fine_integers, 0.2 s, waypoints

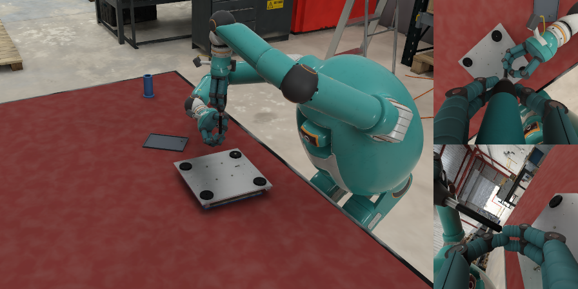R 436 -96 150, 9 100 0, 56 -5 -83, 0, tips 0 -4 129, 12 4 131, -12 4 131. L 441 -101 272, 0 1 -100, -70 -71 -1, 22, tips 0 19 145, 12 -18 146, -12 -20 146. Base. Camera 1090 1040 913, -42 -75 -52, -88 48 2
43590,-9603,15024,-15440,-4006,-5335,0,0,-374,12888,1151,355,13088,-1152,367,13055,44136,-10136,27162,-28930,11933,55,2169,0,1948,14511,1151,-1813,14585,-1152,-2048,14616,0,0,0

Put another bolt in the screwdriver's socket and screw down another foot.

43520,-9600,14954,-15569,-4096,-5363,0,0,-253,12840,1151,189,12943,-1152,162,12960,43691,-9637,28772,-28912,11919,57,761,0,-1311,12755,1152,574,13487,-1152,841,13220,7,-12,0
